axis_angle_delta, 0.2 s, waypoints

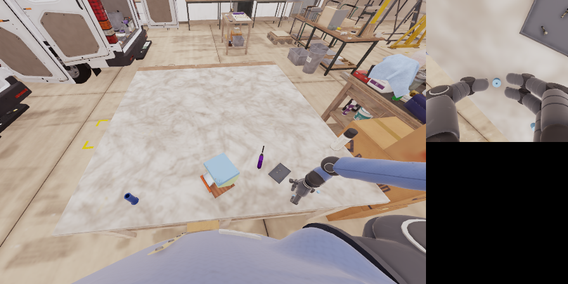R 400 -551 23, 1 0 -100, 81 -58 1, 30, tips 0 -27 159, 15 26 160, -15 25 160. Base. Head -4 51. Camera 129 -15 958, 62 -4 -78, -7 -100 -1

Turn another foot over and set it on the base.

position: -0.1 0.1 -0.4; rotation: 0.12 0.10 -0.99 0.5; thumb: 0.0 -0.1 0.0; index: 0.0 -0.1 0.0; middle: 0.0 -0.1 0.0
